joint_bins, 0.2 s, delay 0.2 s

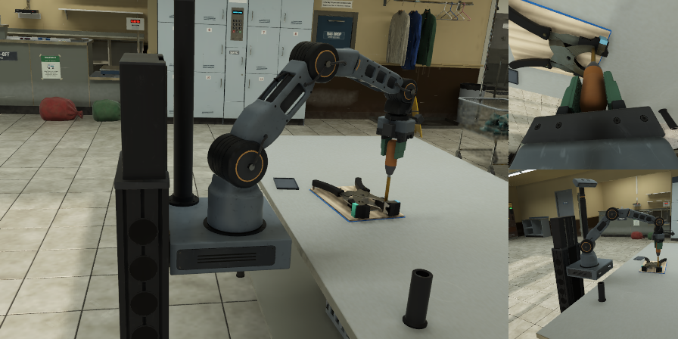R joints -21 36 74 0 70 -12, 564 194 198, 1 0 -100, 54 -84 0, 34. Torso joints 430. Base. Camera -151 -1150 567, 20 93 -29, 98 -20 5

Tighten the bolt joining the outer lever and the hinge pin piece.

128 128 128 128 128 128 65 128 128 128 128
